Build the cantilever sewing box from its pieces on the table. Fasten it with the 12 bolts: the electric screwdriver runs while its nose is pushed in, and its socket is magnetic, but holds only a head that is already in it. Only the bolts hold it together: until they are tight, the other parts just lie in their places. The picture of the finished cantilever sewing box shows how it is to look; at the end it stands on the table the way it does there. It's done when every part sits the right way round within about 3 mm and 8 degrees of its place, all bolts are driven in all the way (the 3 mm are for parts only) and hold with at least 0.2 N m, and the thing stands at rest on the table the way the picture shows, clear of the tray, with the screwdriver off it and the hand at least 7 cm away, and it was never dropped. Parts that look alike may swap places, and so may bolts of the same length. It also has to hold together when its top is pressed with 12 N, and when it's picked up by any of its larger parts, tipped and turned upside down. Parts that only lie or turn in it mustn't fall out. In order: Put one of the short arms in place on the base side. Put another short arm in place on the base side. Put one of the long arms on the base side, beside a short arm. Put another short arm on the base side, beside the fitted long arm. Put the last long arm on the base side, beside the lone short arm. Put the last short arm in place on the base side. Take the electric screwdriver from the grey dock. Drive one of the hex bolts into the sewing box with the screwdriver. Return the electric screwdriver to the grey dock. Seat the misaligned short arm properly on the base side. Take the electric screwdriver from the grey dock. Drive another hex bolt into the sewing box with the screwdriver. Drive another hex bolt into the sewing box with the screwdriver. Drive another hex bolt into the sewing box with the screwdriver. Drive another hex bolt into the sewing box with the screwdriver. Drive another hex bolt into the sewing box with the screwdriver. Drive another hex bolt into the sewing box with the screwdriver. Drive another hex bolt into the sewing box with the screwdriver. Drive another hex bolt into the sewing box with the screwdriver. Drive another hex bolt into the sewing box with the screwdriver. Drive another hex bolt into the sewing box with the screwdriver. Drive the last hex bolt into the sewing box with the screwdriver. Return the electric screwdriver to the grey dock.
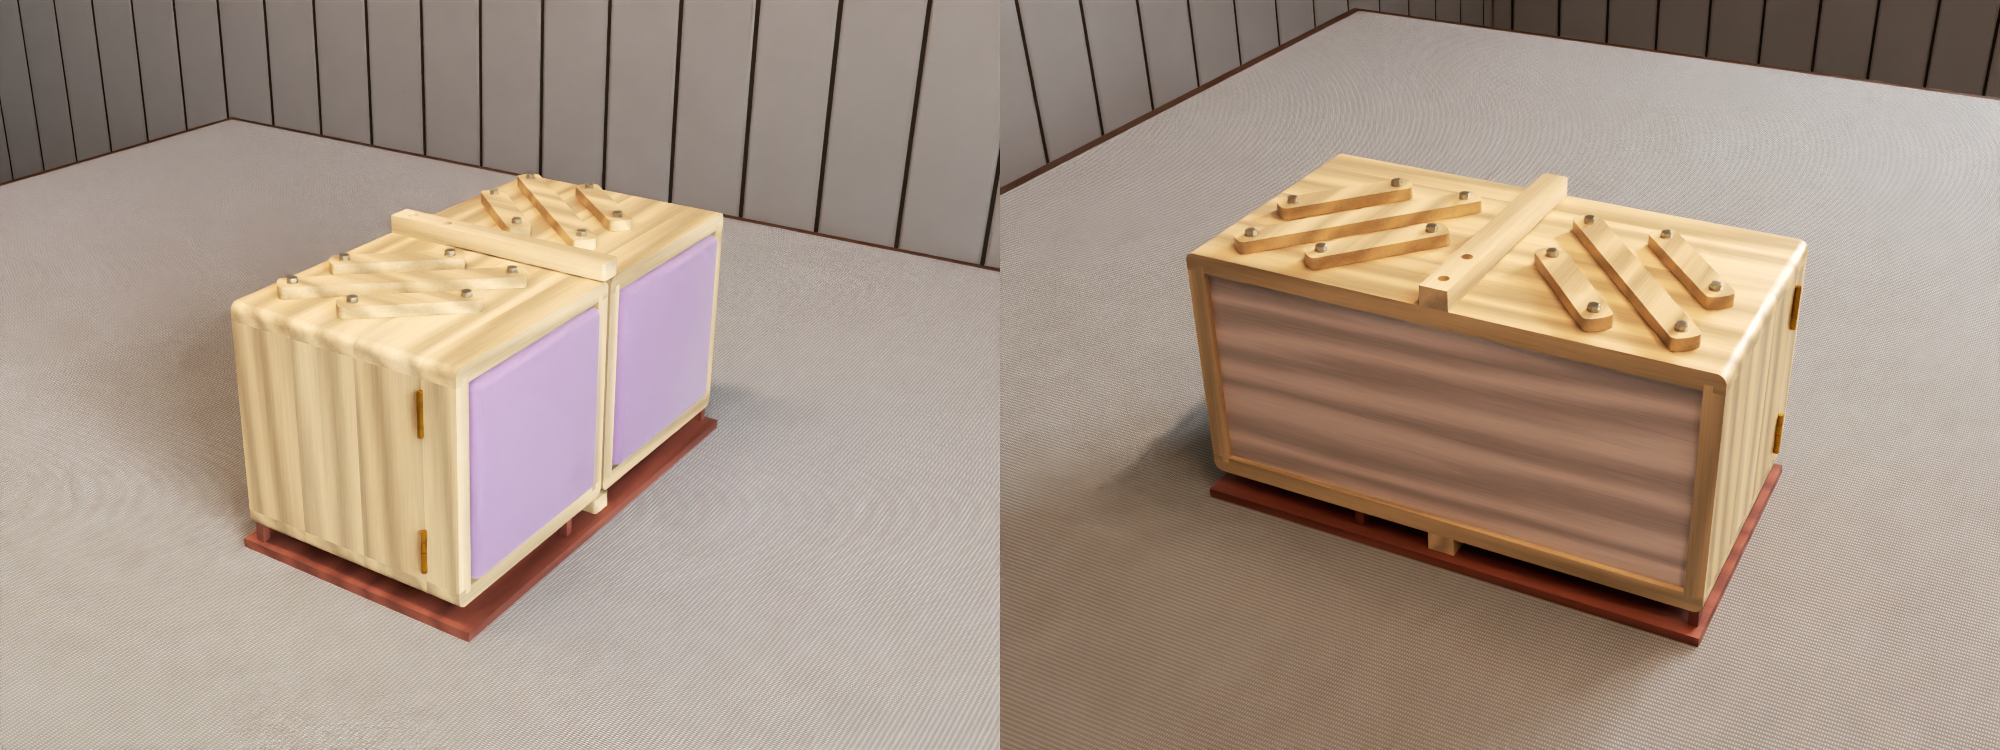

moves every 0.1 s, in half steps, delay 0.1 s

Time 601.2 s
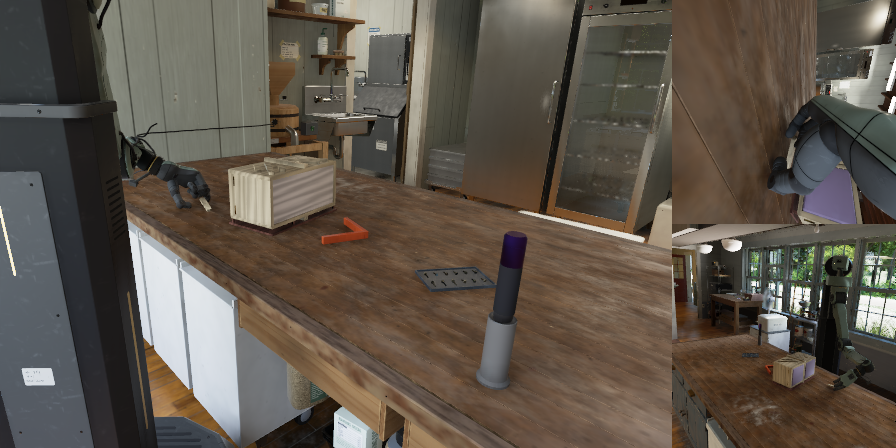C519 R392605596557570458560500580024t522527629i522587631m508553589r487548579e369552512

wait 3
R499500502
hold
R499500502
R499500502
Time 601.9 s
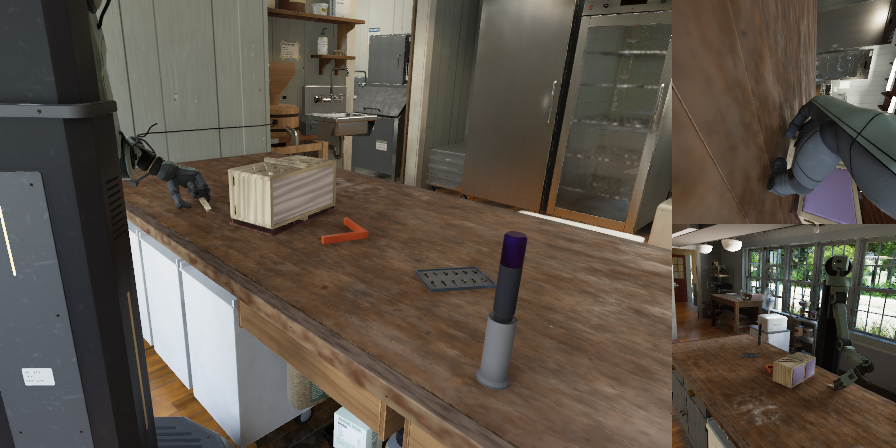C519 R392605596557570458560500580025t522526629i522587630m508553589r487548580e368552512

R498500503
R495498504
R493494507
R490490508t500501500i500499500
